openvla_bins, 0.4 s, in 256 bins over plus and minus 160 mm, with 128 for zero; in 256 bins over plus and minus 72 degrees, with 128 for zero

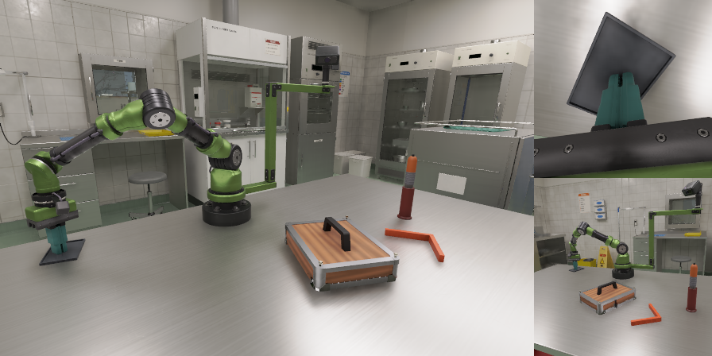R -545 183 751, -1 97 25, -47 21 -86, 3. Camera 386, 1 -97 -25

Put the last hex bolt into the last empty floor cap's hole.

135 109 122 128 125 127 12
